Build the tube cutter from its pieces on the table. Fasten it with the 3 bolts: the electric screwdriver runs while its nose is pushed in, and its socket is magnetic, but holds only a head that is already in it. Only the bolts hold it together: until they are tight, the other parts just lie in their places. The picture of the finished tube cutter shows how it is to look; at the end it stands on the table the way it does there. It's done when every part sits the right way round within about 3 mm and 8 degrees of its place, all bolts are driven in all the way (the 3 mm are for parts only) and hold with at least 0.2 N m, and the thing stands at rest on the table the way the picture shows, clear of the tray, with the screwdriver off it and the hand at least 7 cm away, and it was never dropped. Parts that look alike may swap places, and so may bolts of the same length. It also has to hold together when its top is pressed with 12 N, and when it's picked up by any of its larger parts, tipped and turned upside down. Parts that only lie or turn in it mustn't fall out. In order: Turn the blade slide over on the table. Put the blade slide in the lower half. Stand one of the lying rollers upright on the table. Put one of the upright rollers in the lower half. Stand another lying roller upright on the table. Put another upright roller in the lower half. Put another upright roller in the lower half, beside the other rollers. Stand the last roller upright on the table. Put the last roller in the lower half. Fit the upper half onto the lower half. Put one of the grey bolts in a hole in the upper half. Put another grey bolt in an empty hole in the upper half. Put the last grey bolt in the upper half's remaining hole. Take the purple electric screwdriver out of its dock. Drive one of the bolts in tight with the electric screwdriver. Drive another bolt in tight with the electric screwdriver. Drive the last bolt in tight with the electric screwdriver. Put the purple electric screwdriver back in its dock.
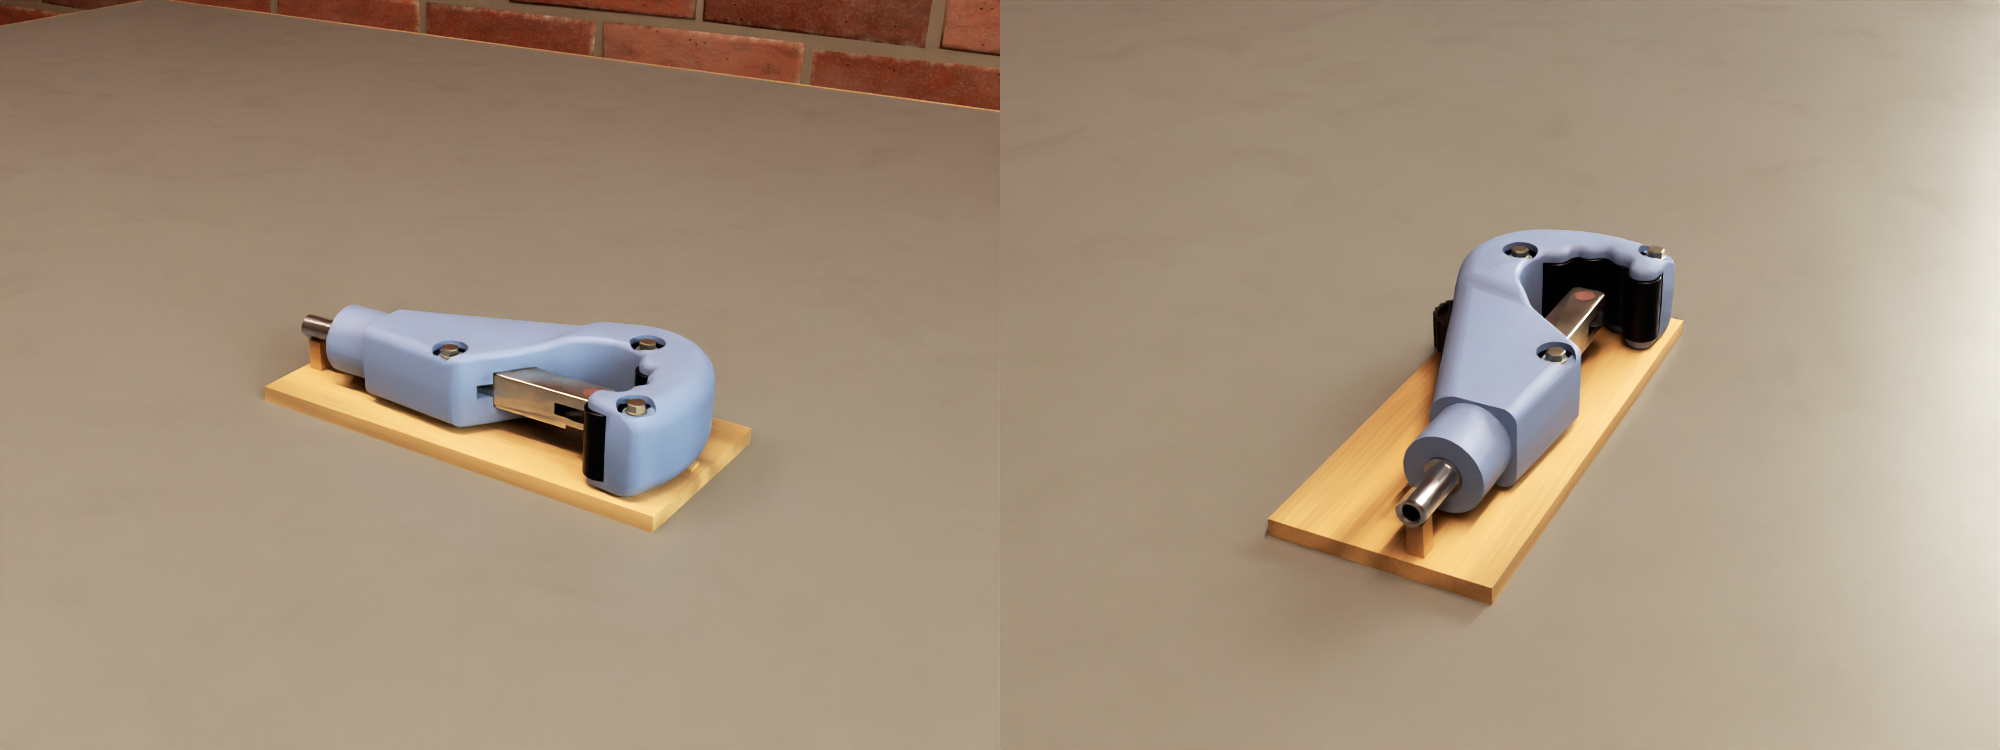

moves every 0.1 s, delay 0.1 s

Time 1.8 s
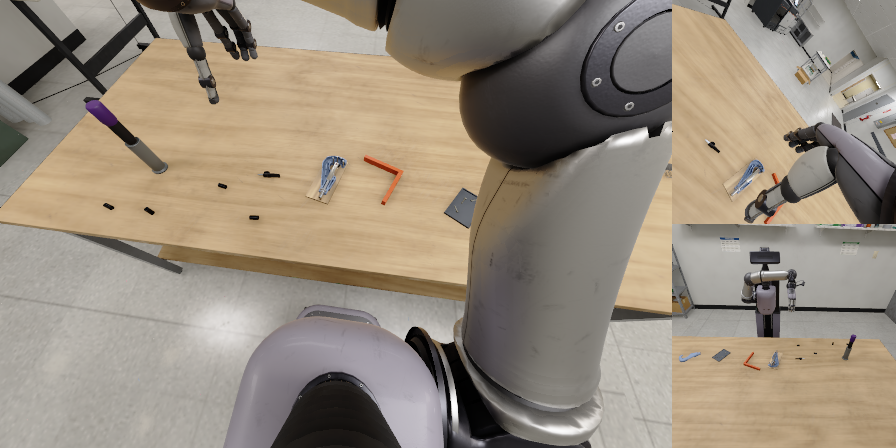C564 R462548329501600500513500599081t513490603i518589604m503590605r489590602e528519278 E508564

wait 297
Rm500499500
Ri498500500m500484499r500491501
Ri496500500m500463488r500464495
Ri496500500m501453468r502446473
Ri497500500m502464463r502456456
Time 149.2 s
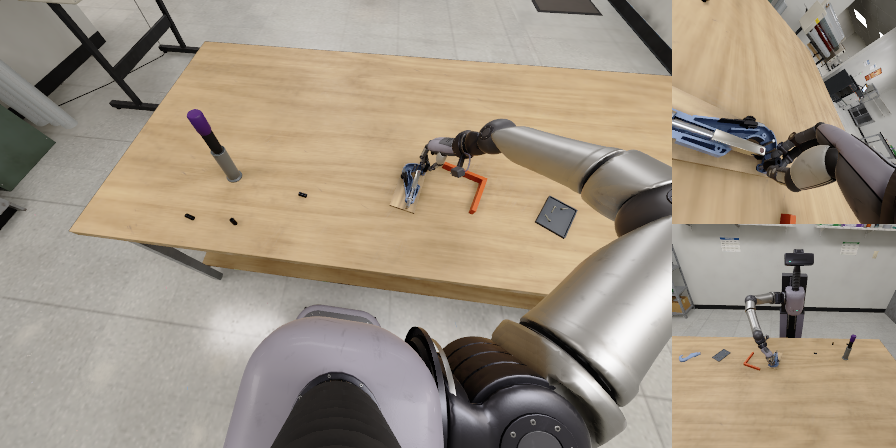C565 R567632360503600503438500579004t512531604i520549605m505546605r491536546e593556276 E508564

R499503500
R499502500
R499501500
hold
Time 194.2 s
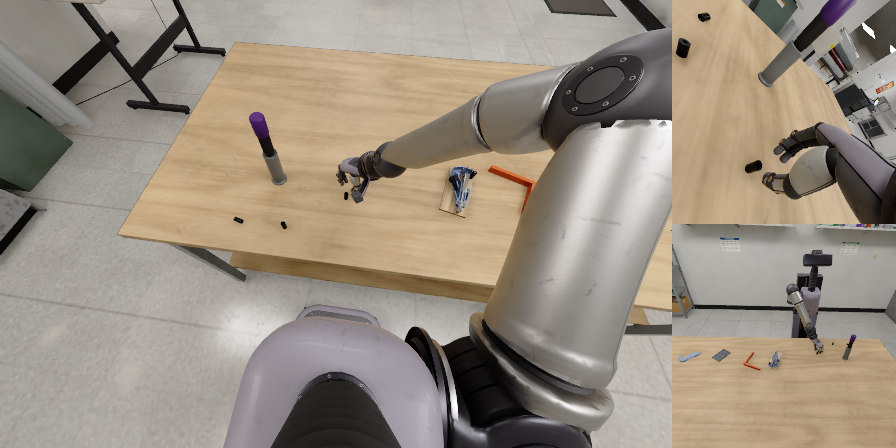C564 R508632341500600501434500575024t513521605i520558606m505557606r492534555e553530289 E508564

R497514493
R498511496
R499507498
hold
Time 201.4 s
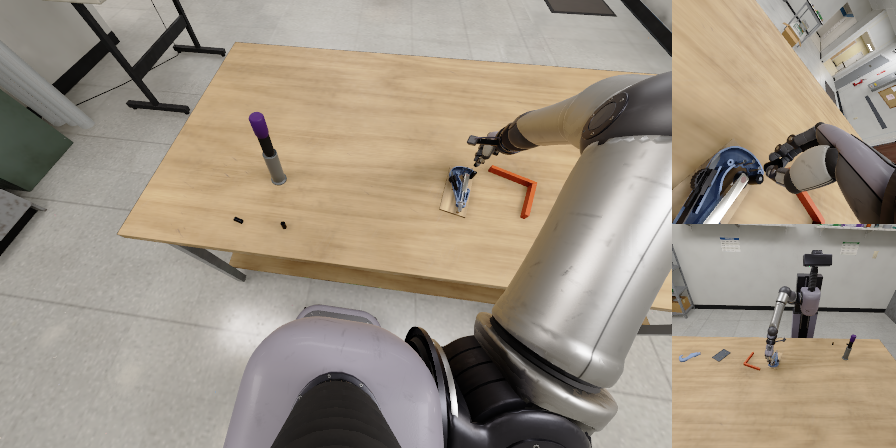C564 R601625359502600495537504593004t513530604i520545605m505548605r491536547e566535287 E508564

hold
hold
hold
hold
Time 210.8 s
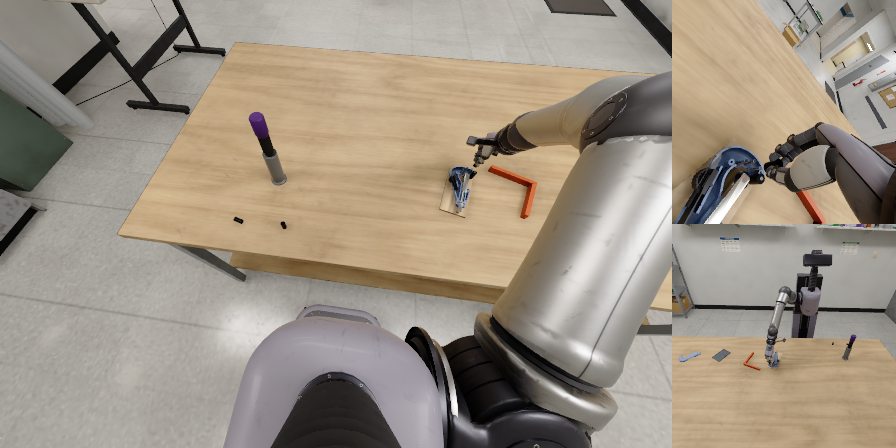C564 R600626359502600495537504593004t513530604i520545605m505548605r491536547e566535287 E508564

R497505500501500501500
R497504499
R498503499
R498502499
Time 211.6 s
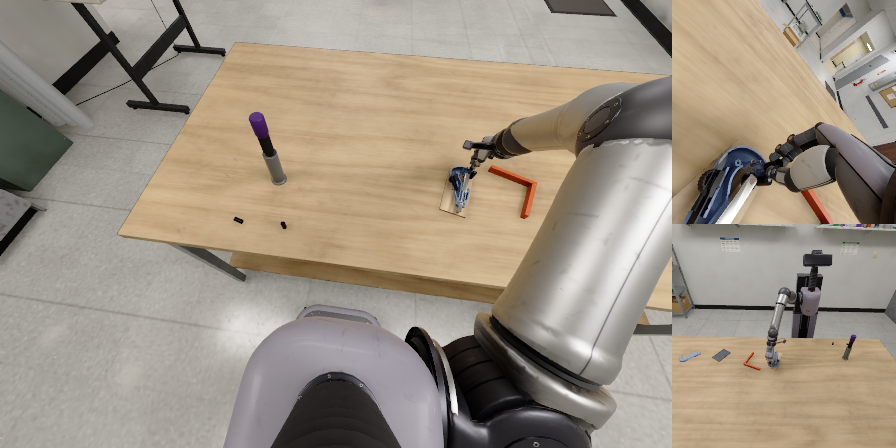C564 R600629360501600496537504593004t513530604i520545605m505548605r491536547e567537288 E508564

R498500499t501511496
hold
R500500498
R501500499
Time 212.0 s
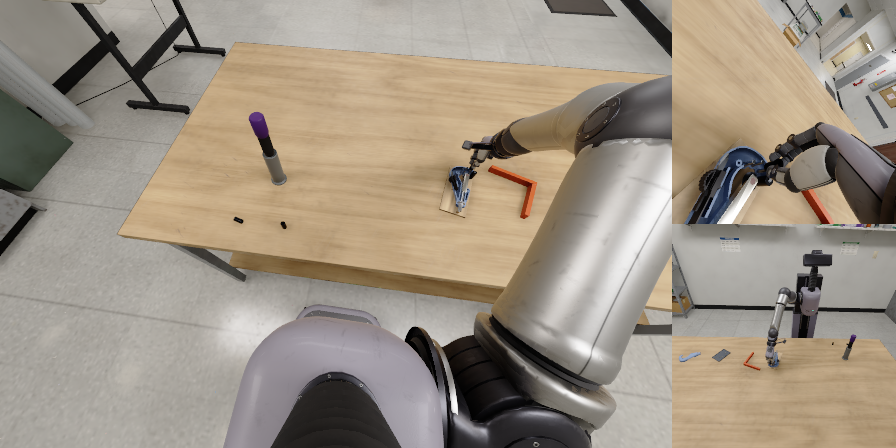C564 R600629359501600496537503593004t513530604i520545605m505548605r491536547e567536288 E508564

hold
R501500501
R500500501
R499500501
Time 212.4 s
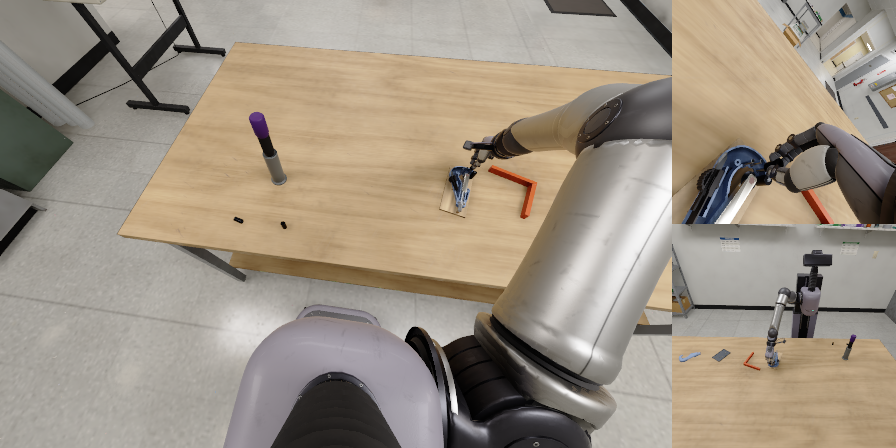C564 R600629360501600496537504593004t513530604i520546605m505548605r491536547e567537288 E508564

R497499500
R497499499
R498499498
hold
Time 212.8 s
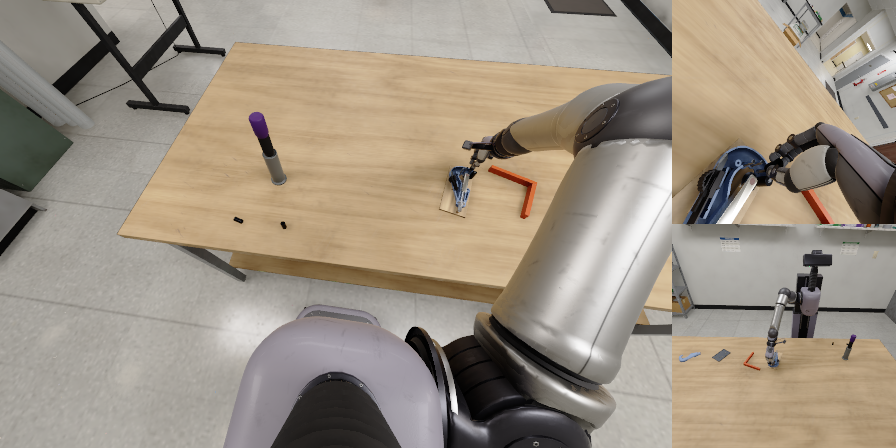C564 R600629359501600496537504593004t513530604i520546605m505548605r491536547e567537288 E508564

hold
R499500499
R499501500
hold
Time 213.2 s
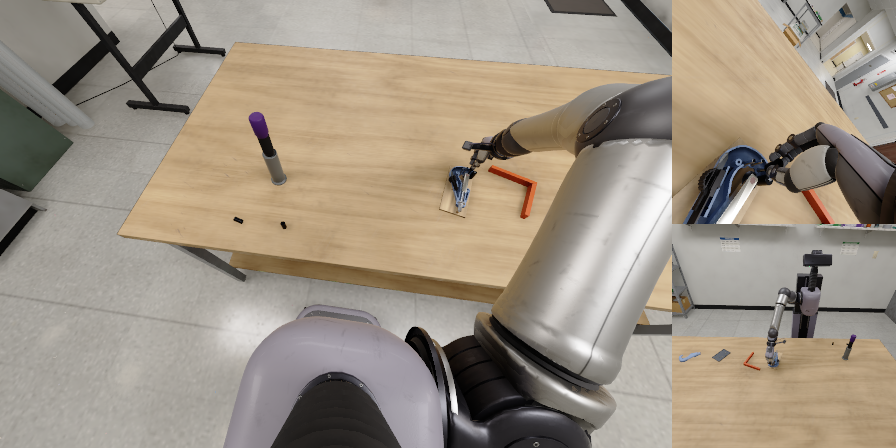C564 R600629359501600496537504593004t513530604i520546605m505548605r491536547e567537288 E508564

R499501500
R499501499
R499502499
R499503499
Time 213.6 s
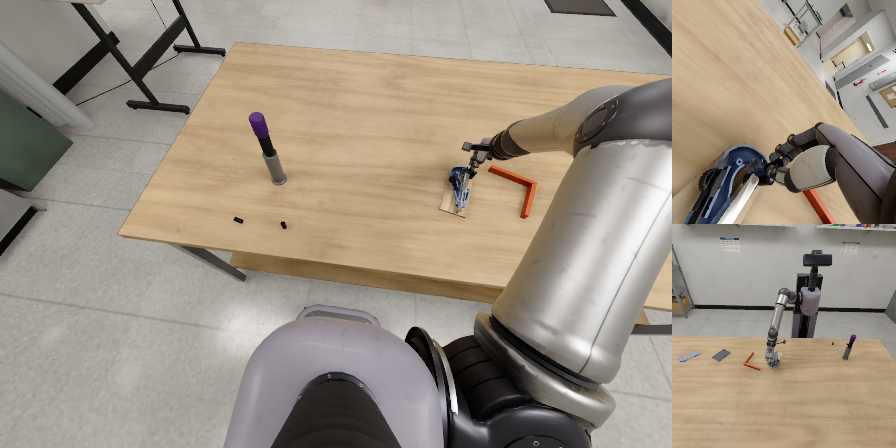C564 R600630359501600496537504593004t513530604i520546605m505548605r491536547e567537288 E508564

R498503500
R498504500t500510497
R498505500
R499499500
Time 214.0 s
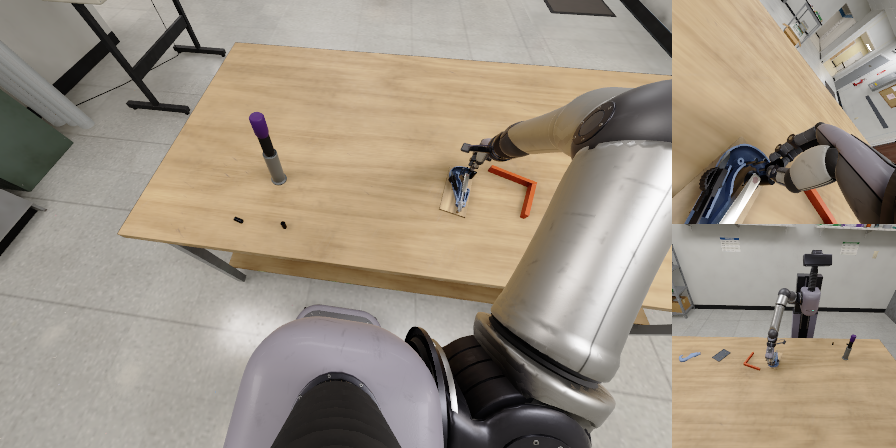C564 R600631360502600496537503593004t513530604i520545605m505548605r491536547e568538289 E508564

R499497500t501511496i499497499
Rm500493497
hold
hold
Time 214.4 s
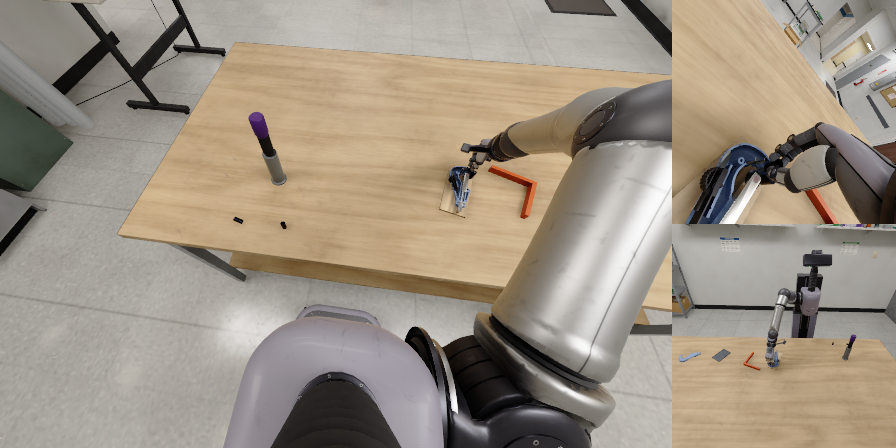C565 R600631359501600495537504593004t513530604i520545605m505548605r491536547e567538288 E508564

Ri499496498
hold
hold
R499499499500500499500
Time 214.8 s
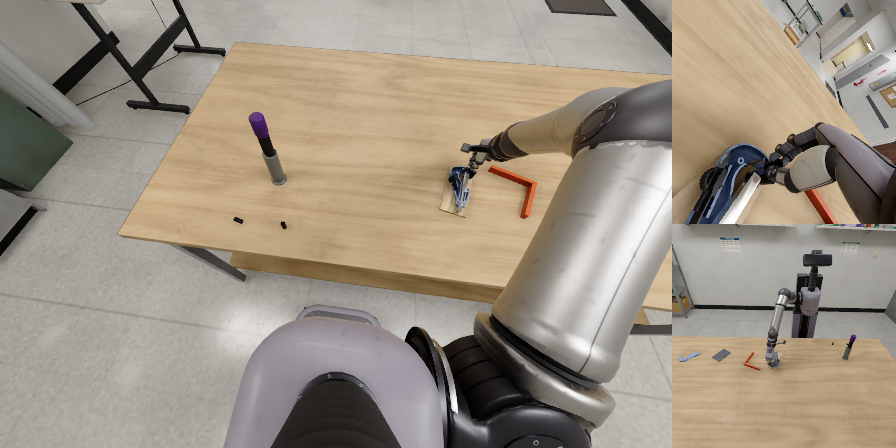C565 R600631359501600496537504593004t513530604i520545605m505548605r491536547e567538288 E508564

R499501499
R500502499
hold
hold
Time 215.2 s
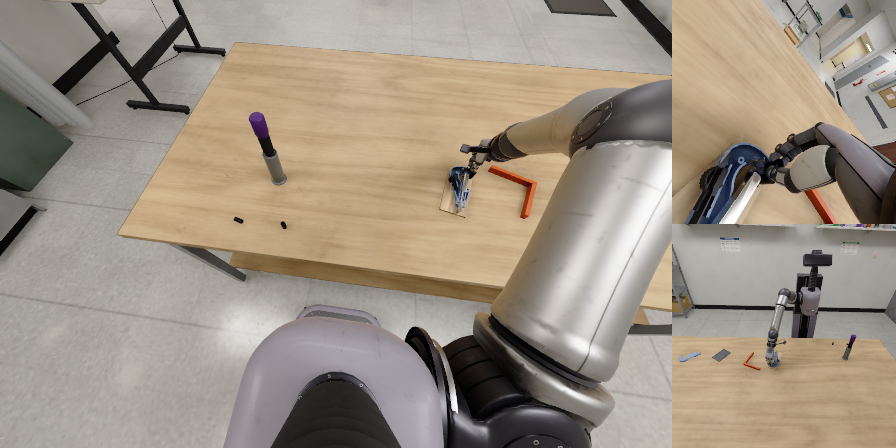C564 R600631359502600496537503593004t513530604i520545605m505548605r491536547e567538288 E508564

hold
hold
R499500499
hold
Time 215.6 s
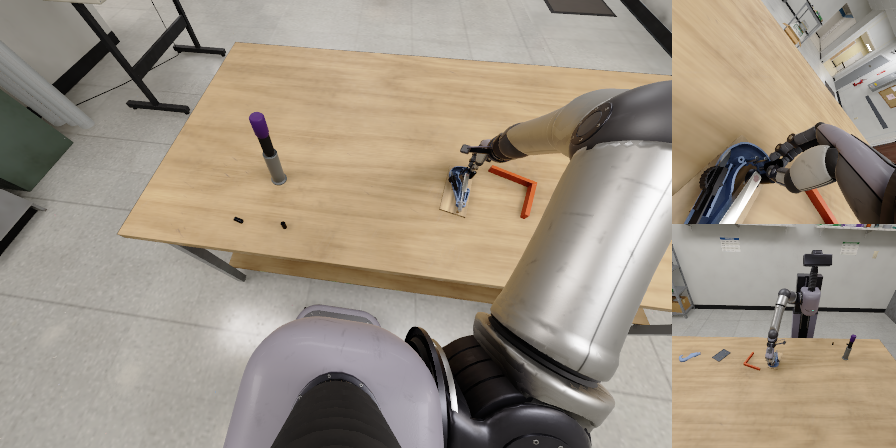C564 R600631359502600496537503593004t513530604i521545605m505548605r491536547e568538288 E508564

Rt500509497i499497499m500494497
Rt500503499i499499500m500498499
R499498499t500499500i500501500m500501500
Rt500498500i500502500m500502500
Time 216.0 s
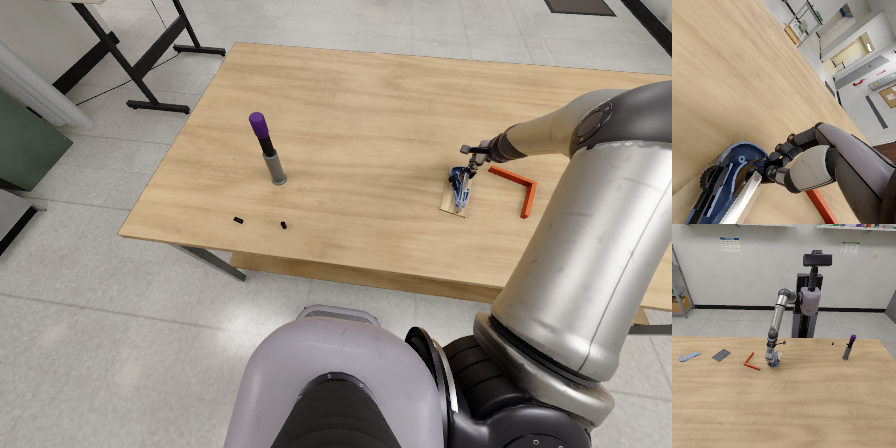C565 R600632359502600496537503593006t513529604i520547605m505549606r491536547e567538288 E508564

Rt500497500i500503500m500503500
Rt500496500i500504500m500504500
hold
Rt500499500i500503500m500503500
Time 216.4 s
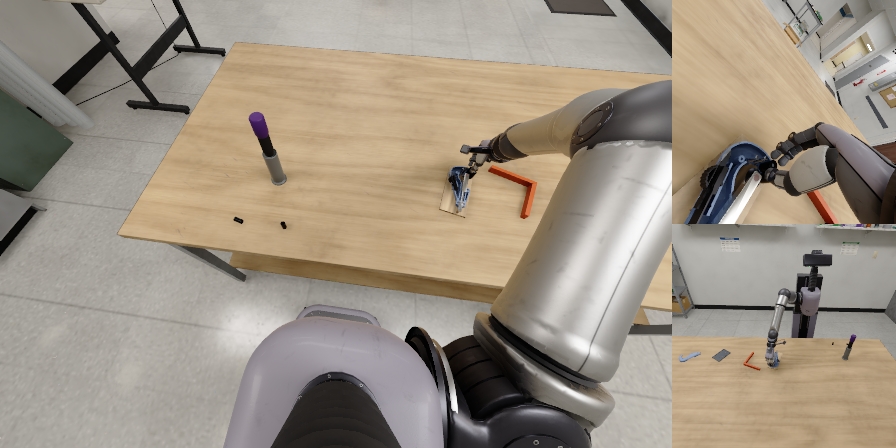C564 R600631359502600495537503593015t513525604i521551605m505553606r491536547e567538288 E508564

Ri500503500r500499504
Rr500498505
Rt499500500r500498506
Ri499501500r500499504
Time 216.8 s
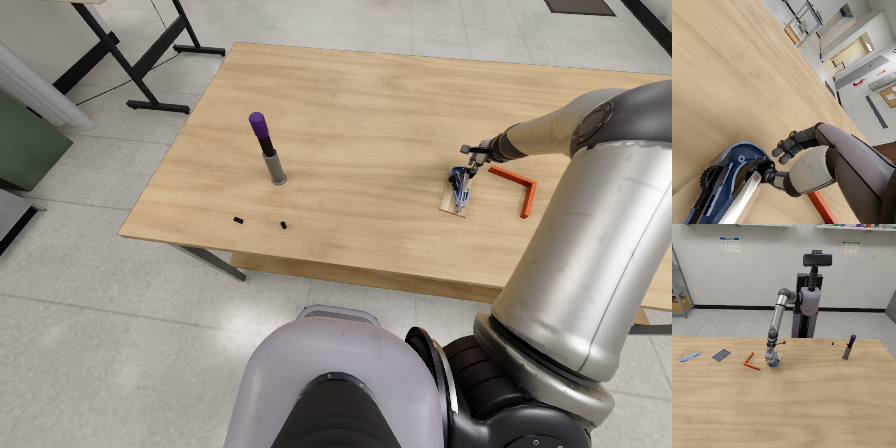C564 R600631359502600495537503593016t513525604i521553605m505554606r492534553e567538288 E508564

Rt500499500r500500503
Rr500500502
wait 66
R499496500
R499494499
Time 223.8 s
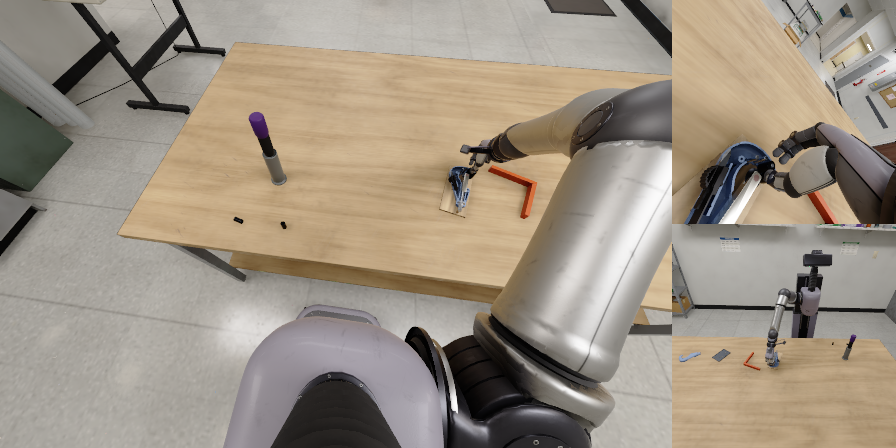C565 R600631359502600495537503593017t513524604i520554605m505554606r492534555e567538288 E508564

R495490498500499500500
R490489496500497500500t500497500i500504500m500503500
R477489493500493500500
R465490489500489500500
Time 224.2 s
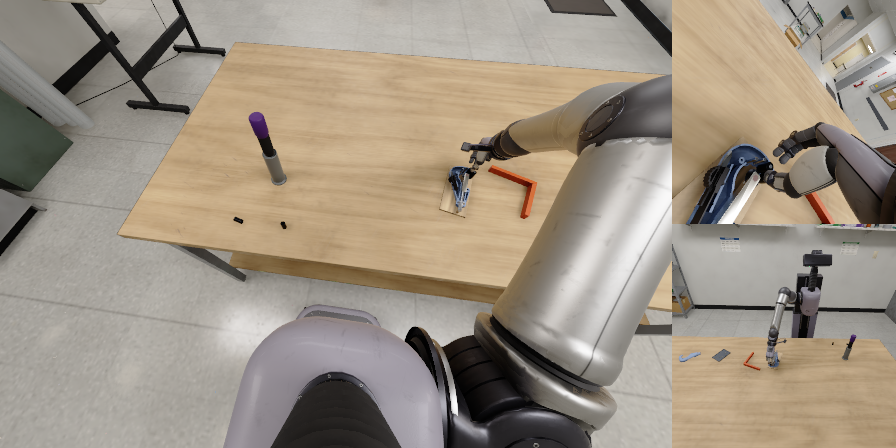C565 R595628358502600496533503594023t513522604i520557605m505557606r492534555e566535286 E508564

R452493485500484500500
R444496483500482500500
R441498481501481500500
R441498481501481501500
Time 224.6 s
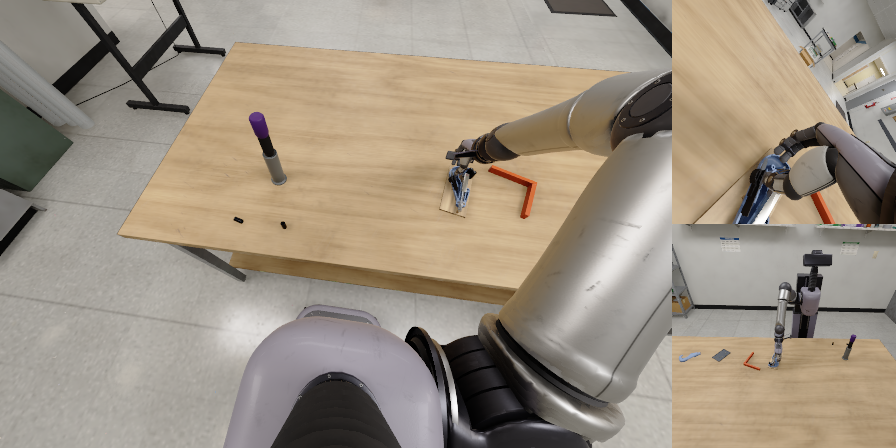C564 R579627353503600497515503599024t513521604i520558605m505557606r492534555e565527282 E508564

R441498481500480501500
R440497481500479501500
R438498480500479501500
R438499479500479501500
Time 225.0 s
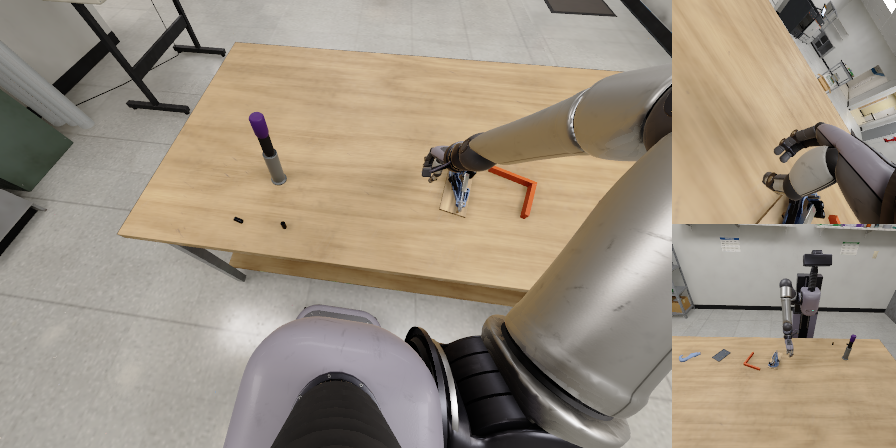C564 R559626346503600498490502599024t513521604i520558605m505557606r492534555e564523278 E508564

R439500479500480501500
R441499480500481501500
R440498481500481500500
R439498481500480500500
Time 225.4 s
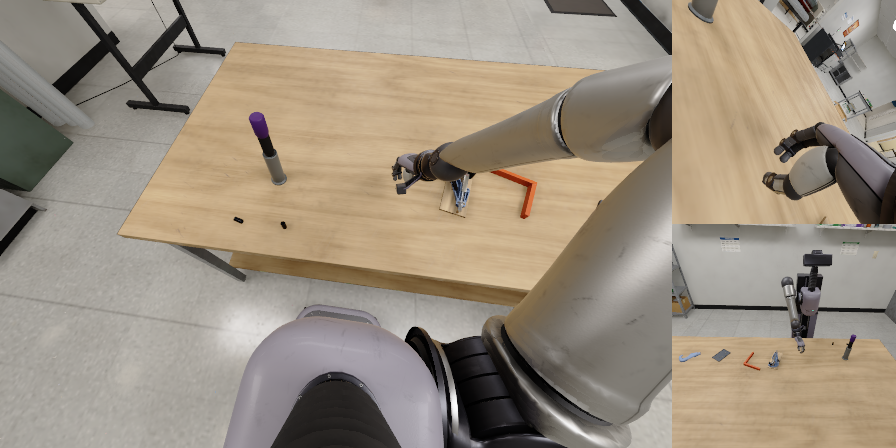C564 R538626340503600499467502594024t513521604i520558605m505557606r492534555e560521278 E508564

R440498482500480501500
R442499483500480501500
R442499483500480501500
R439499482500480501500
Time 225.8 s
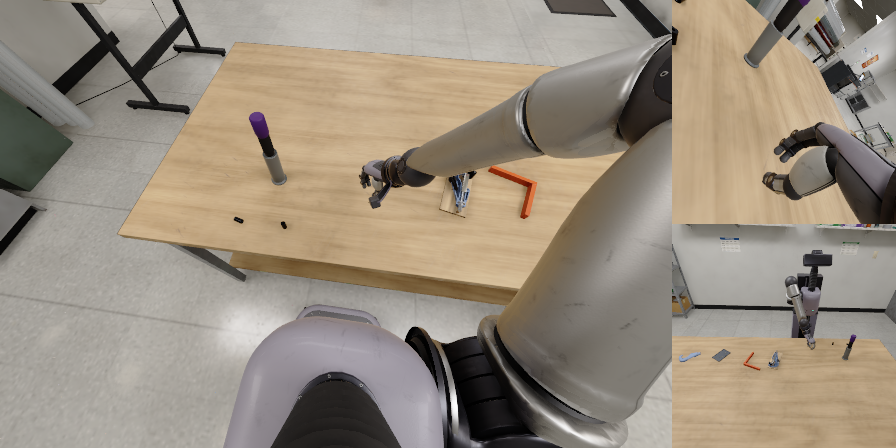C564 R515626333503600500442502582024t513521604i520558605m505557606r492534555e553520280 E508564

R437499481500479501500
R438499480500479501500
R440499482500480501500
R443499483500481501500
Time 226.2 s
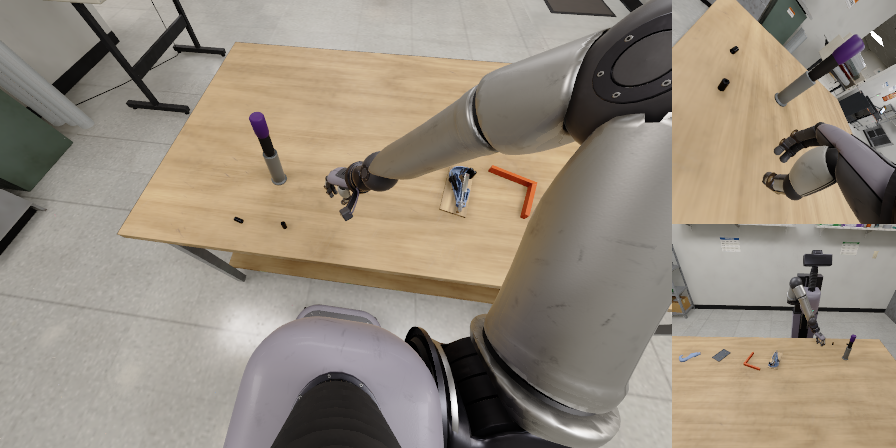C564 R496625327502600501426501567024t513521604i520558605m505557606r492534555e545521282 E508564

R442499483500481502500
R442499482500481501500
R446501483500482501500
R452504485500484501500
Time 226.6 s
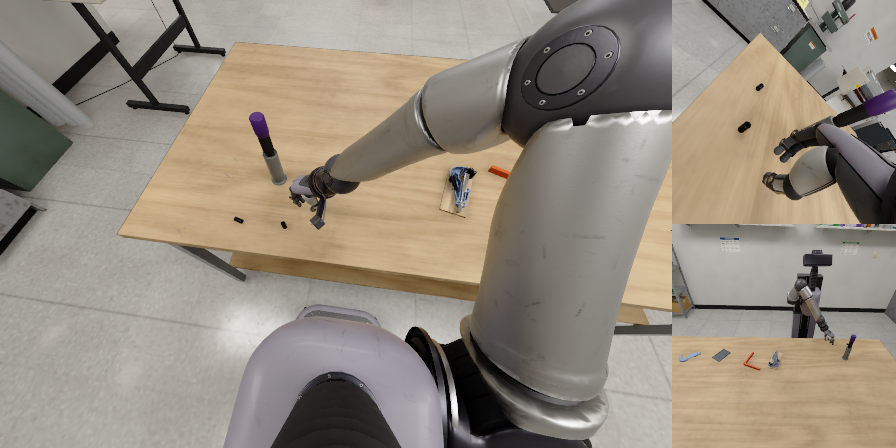C564 R476625321501600501412501548024t513521604i520558605m505557606r492534555e536524285 E508564

R465508489500488501500
R477510493500493501500
R489510496500496501500
R495507498
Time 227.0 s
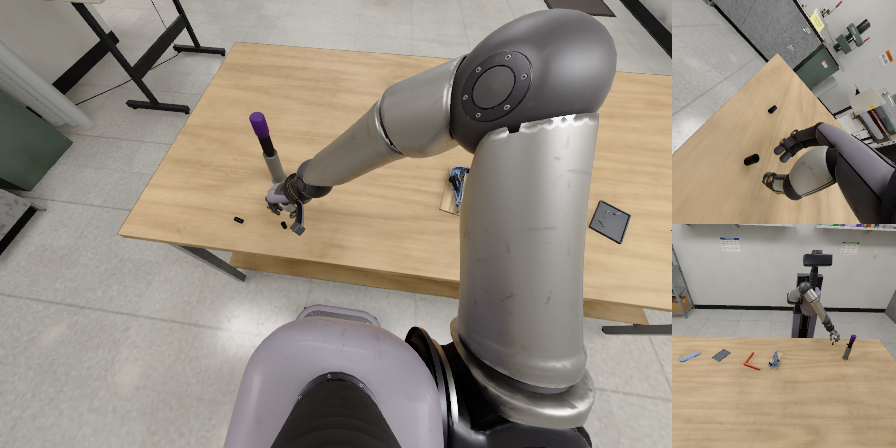C564 R466629318500600501407500538024t513521604i520558605m505557606r492534555e531528288 E508564

R499505499
hold
hold
hold
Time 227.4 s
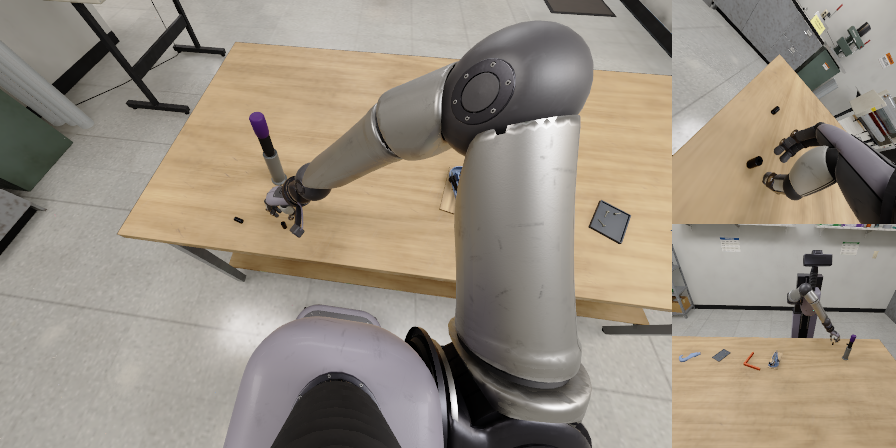C564 R466630318500600501407500538024t513521604i520558605m505557606r492534555e531529289 E508564

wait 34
R499502499
R497505497
R495511494
R494515492
R496516493
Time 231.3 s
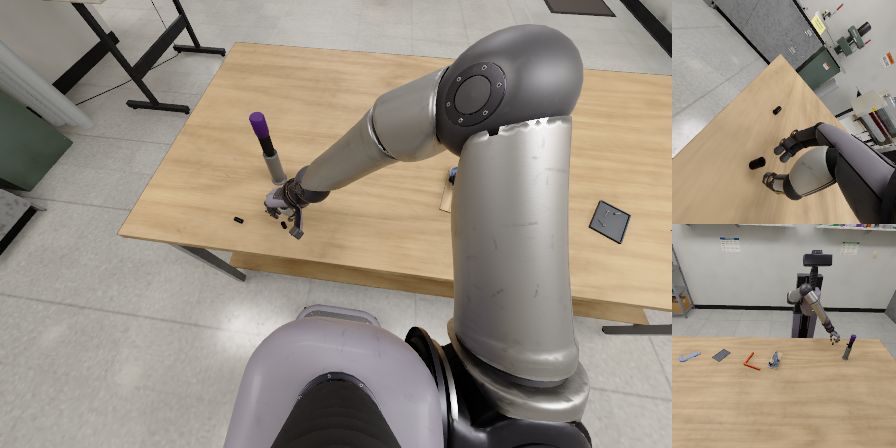C564 R465632317500600501407500538024t513521604i520558605m505557606r492534555e529531290 E508564

R497514495
R499510497
R499506499
hold
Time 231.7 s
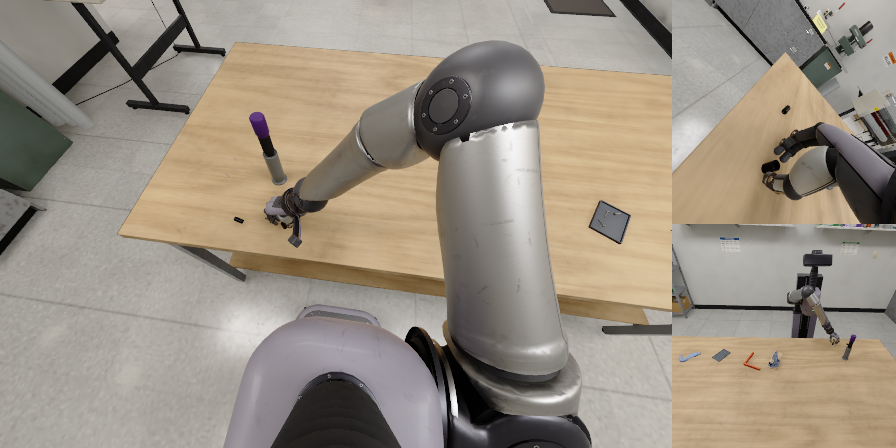C564 R464637315500600501407500538024t513521604i520558605m505557606r492534555e527533291 E508564

hold
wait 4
Rt500505500i500495500m500494500
hold
Rt500505500i500495500m500494499
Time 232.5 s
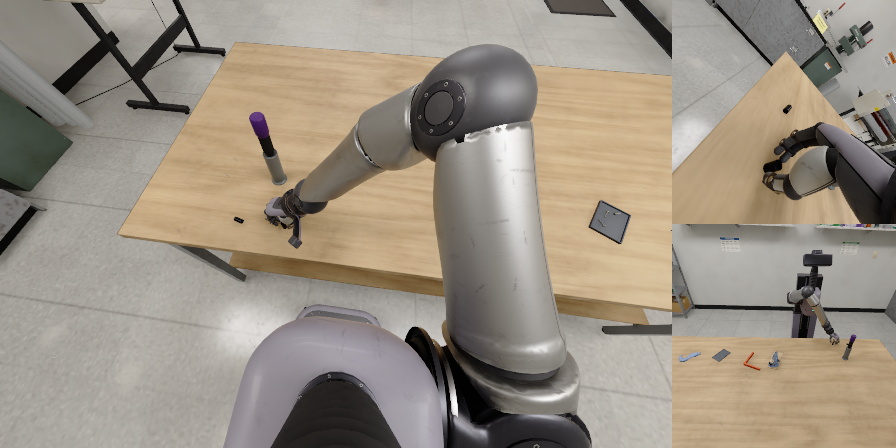C564 R464637315500600501407500538017t513524604i520554605m505553606r492534555e527534291 E508564

Rt500504500i500495500m500494499
Rt500503500i500495500m500494500
Rt500504500i500495500
Rt500499500i500494500m500501500
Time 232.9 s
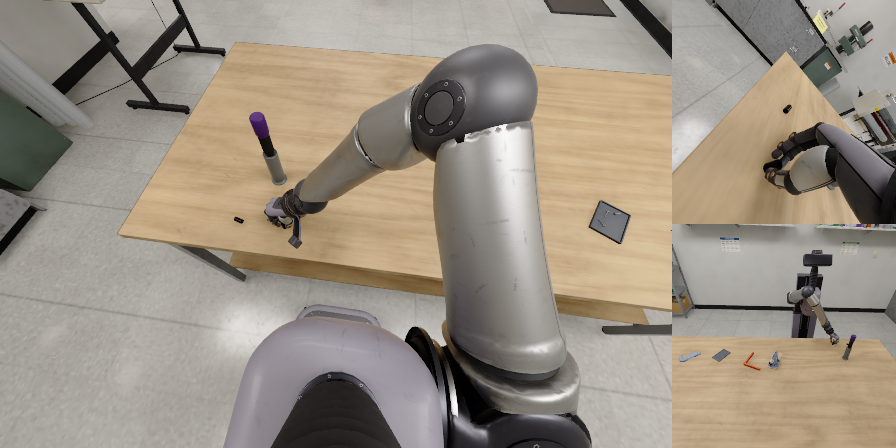C564 R464637315500600501407500538009t513527605i520550606m505548606r492534555e527534291 E508564

Ri500494500m500501499
Rt500502500i500497500m500498499
Rt500508498i499499499m500495499
Rt501513496i499498498m500493498r500500498
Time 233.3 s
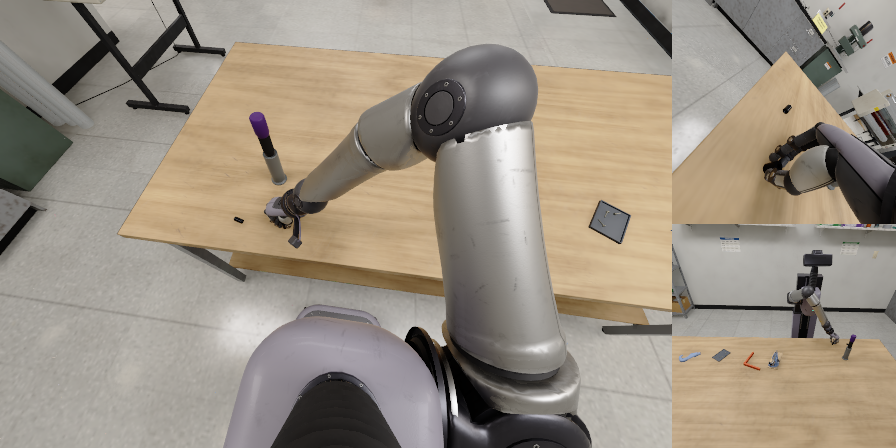C564 R464637315500600501407500538008t513526605i520545606m505548605r492534555e527534291 E508564

Rt501514495i499496497
Rt501512496m499493497r500500497
hold
Ri499496499m499492496r500500498
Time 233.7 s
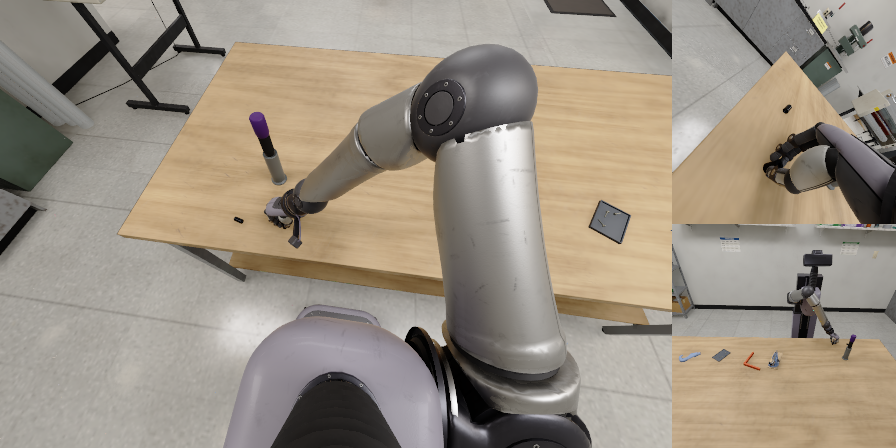C564 R464637315500600501407500538005t513529604i520546605m505548606r492534553e527534291 E508564

Rr500500498
Rr500500498
Rr500500498
Rr500501498
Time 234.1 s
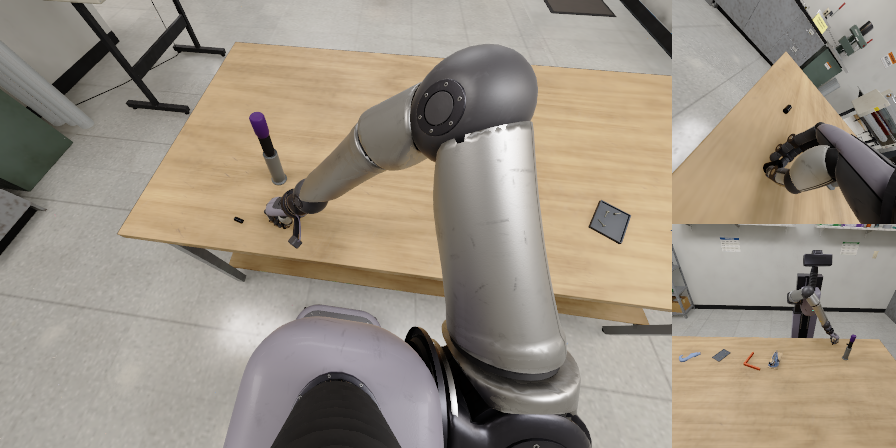C564 R464637315500600501407500538005t513529604i520546605m505548606r492534549e527534291 E508564

Rr500501498
Rr500501498
hold
Rt500510497r500501499
hold
Rr500501499
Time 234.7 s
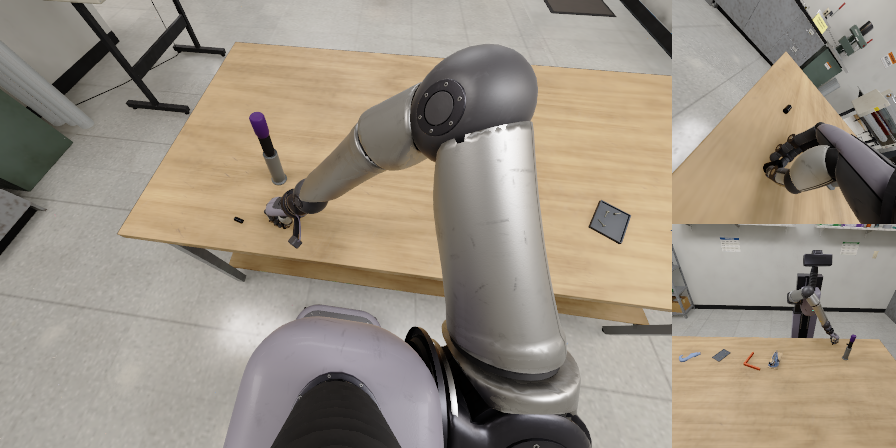C564 R464637315500600501407500538005t513529604i520546605m505548606r492535547e527534291 E508564

R500497500
R500494500
R501489500500501500500
R505486501500502500500
